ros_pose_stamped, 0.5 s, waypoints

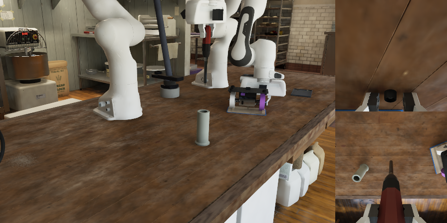R 380 -250 337, 0 0 -100, 0 100 0, 27. L 439 132 16, 9 -19 -98, 91 41 0, 29. Camera 974 -1153 396, -62 72 -30, 76 65 0
right_pose: {position: {x: 0.3798, y: -0.2500, z: 0.3367}, orientation: {x: -0.002, y: -1.000, z: -0.001, w: 0.001}}
right_gripper: {position: 0.0270}
left_pose: {position: {x: 0.4390, y: 0.1319, z: 0.0159}, orientation: {x: 0.539, y: 0.836, z: -0.057, w: 0.088}}
left_gripper: {position: 0.0289}

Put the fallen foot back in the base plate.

right_pose: {position: {x: 0.3799, y: -0.2496, z: 0.3366}, orientation: {x: -0.002, y: -1.000, z: -0.001, w: 0.001}}
right_gripper: {position: 0.0000}
left_pose: {position: {x: 0.4385, y: 0.1325, z: 0.0160}, orientation: {x: 0.539, y: 0.836, z: -0.057, w: 0.088}}
left_gripper: {position: 0.0217}
